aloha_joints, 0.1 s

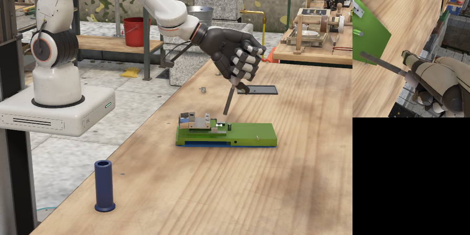R joints 12 6 122 -59 -22 -23, 715 -102 962, 73 -50 -45, 48 86 -19, 0, tips 94 135 113, 31 51 94, 8 50 80, -17 50 76, -40 58 88. Torso joints 412. Base. Camera 948 -1615 1415, -27 90 -34, 96 29 0
[0.212, 0.104, 2.135, -1.025, -0.384, -0.398, 0.00, 0.094, 0.135, 0.113, 0.031, 0.051, 0.094, 0.008, 0.050, 0.080, -0.017, 0.050, 0.076, -0.040, 0.058, 0.088, 0.412, 0.000, 0.000, 0.000]

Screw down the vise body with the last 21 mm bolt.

[0.149, 0.145, 2.051, -1.109, -0.143, -0.326, 0.00, 0.091, 0.136, 0.113, 0.031, 0.051, 0.090, 0.008, 0.053, 0.079, -0.017, 0.051, 0.075, -0.040, 0.058, 0.086, 0.412, 0.000, 0.000, 0.000]
